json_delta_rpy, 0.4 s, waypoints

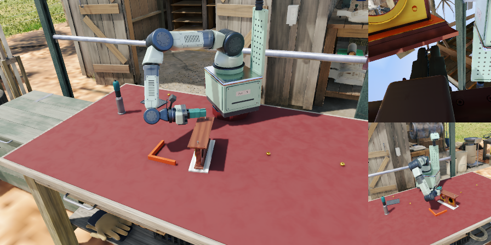R 236 224 164, -98 21 -4, -21 -98 -1, 6. Camera 602 1270 760, -22 -84 -50, -95 29 -7

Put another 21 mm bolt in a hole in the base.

{"arm": {"position": {"x": 0.0, "y": 0.1, "z": -2.0}, "rotation": {"roll": 0.0, "pitch": -0.2, "yaw": -0.1}, "grip": 0.00}}
